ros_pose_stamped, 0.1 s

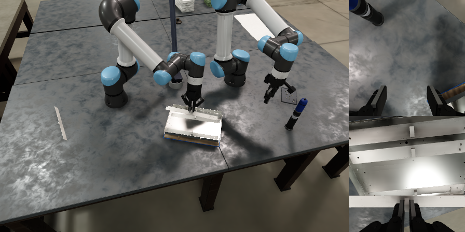R 398 -15 162, 28 -14 -95, 52 85 2, 7. L 481 384 230, 0 0 -100, 57 -82 0, 60. Camera 1227 -321 1076, -65 16 -74, 24 97 0
right_pose: {position: {x: 0.3977, y: -0.0147, z: 0.1622}, orientation: {x: 0.269, y: 0.950, z: -0.031, w: 0.156}}
right_gripper: {position: 0.0066}
left_pose: {position: {x: 0.4808, y: 0.3844, z: 0.2302}, orientation: {x: 0.955, y: 0.297, z: 0.000, w: 0.002}}
left_gripper: {position: 0.0598}

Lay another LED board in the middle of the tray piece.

right_pose: {position: {x: 0.3976, y: 0.0045, z: 0.1623}, orientation: {x: 0.229, y: 0.959, z: -0.033, w: 0.162}}
right_gripper: {position: 0.0000}
left_pose: {position: {x: 0.4808, y: 0.3845, z: 0.2302}, orientation: {x: 0.955, y: 0.297, z: 0.000, w: 0.003}}
